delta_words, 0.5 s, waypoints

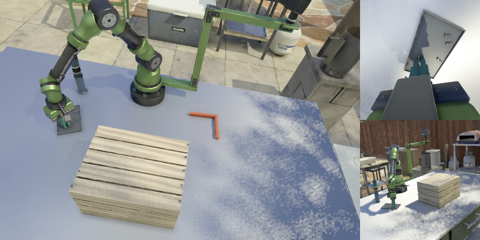R -382 819 602, -3 100 3, 64 0 77, 6. Camera 840, 9 77 63, 99 -12 0

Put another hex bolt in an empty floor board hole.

R right 45 up 112 near 111 tipnear 27 ccw 1 tipright 15 close 6
